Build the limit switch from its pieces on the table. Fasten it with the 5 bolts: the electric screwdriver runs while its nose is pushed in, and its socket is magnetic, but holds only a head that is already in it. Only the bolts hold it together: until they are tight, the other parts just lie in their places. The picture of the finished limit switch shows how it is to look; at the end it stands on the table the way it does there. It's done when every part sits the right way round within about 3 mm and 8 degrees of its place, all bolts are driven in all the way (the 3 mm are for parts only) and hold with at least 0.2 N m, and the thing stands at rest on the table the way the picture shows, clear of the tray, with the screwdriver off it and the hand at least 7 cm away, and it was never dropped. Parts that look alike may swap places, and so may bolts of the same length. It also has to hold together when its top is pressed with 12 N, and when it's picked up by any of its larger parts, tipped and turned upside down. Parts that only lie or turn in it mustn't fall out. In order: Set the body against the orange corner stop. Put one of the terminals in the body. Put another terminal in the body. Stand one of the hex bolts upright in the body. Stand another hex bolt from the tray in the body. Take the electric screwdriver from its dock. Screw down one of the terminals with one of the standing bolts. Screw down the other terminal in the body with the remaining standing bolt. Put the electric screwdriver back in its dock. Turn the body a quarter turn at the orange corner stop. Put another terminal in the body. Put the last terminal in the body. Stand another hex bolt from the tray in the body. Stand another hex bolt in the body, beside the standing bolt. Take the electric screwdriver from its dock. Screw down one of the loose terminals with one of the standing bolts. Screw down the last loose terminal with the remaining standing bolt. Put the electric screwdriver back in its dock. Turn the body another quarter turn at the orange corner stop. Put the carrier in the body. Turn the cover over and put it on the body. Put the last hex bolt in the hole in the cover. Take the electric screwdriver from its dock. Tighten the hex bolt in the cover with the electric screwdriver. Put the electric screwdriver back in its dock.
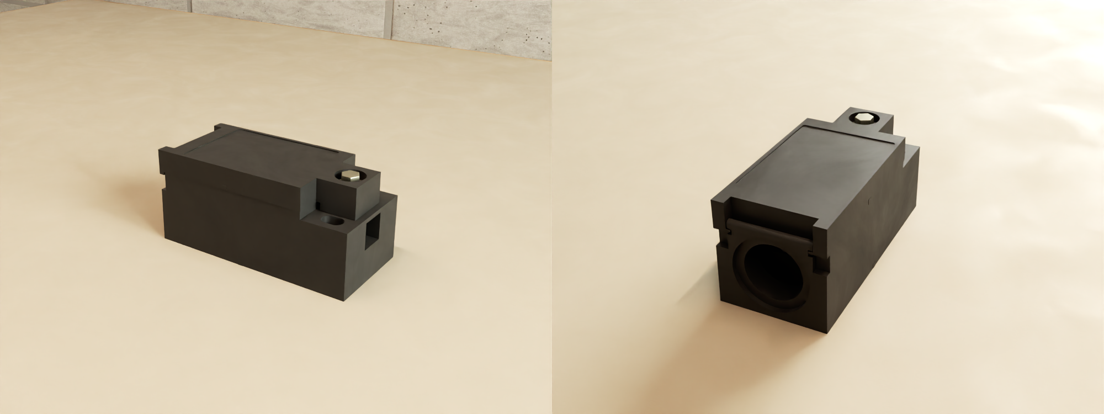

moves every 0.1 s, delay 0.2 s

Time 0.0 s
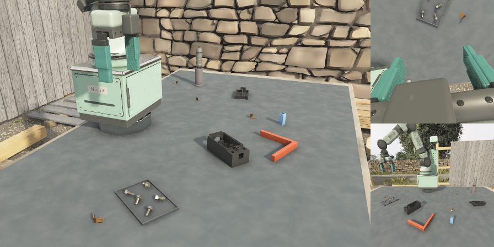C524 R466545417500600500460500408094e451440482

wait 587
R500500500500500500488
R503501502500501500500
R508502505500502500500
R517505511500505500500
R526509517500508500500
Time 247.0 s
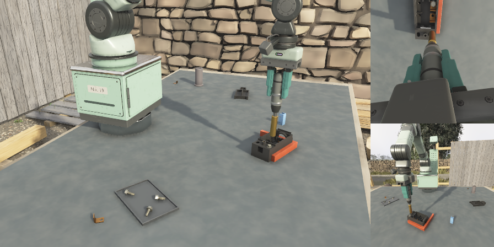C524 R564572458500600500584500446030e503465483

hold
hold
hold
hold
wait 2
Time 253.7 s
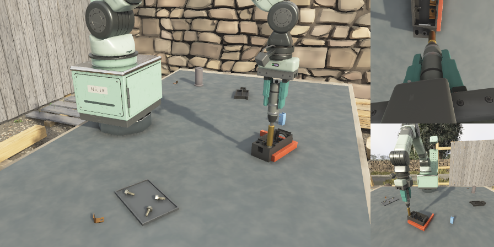C524 R562578455500600500584500446030e504467480

R500503500
hold
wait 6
R499501501
R499496501
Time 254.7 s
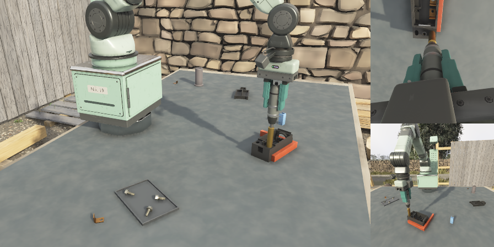C524 R562579455499600500584500446030e505468480

R500489501
R504481503
R508478507
R516485516
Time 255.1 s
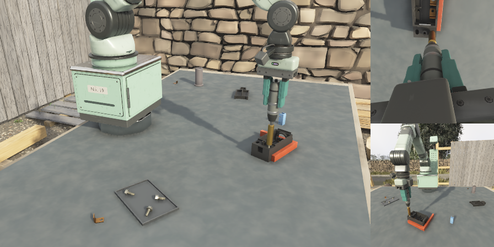C524 R562576456500600500584500446030e504467481

R521496522
R516504517
R508506508
R503504503
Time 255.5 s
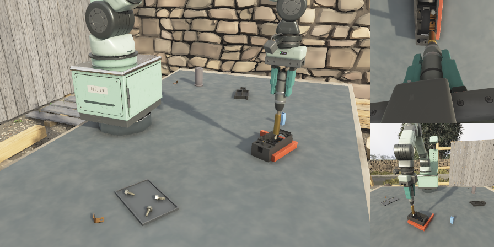C524 R569571463499600500584500446030e505466485

R501501501
hold
hold
hold
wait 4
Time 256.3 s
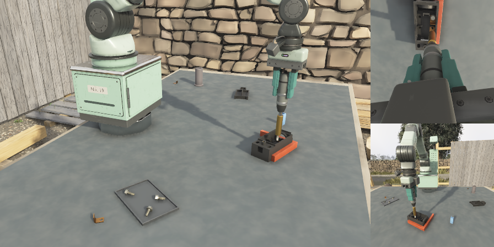C524 R570573464500600500584500446030e507468485

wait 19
R501501500
R501504501
R500507501
R500509501
R500509500
R501509500
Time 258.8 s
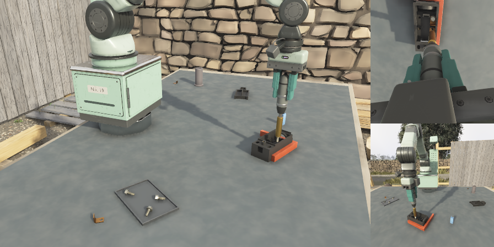C524 R570575464499600500584500446030e508469485

R500506499
R500503500
R500501500
R500501500
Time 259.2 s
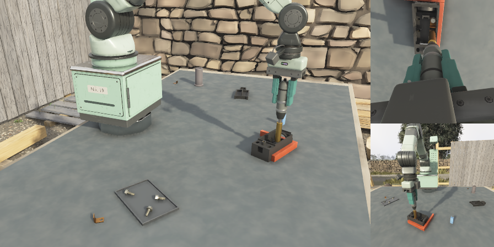C524 R571579464499600500584500446030e509471485

R500501499
R500501498
hold
R500502499
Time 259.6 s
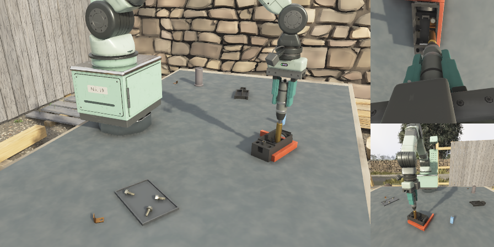C524 R571579464500600500584500446030e510471484

R500501501
R500501500
hold
R500500500
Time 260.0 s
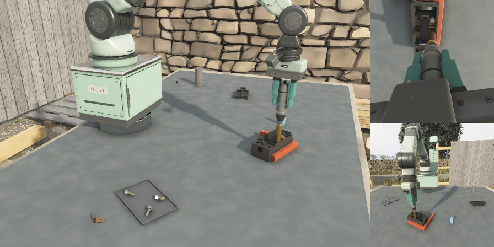C524 R571580464499600500584500446030e510471484

hold
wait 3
R501500499
R502502498
R502503498
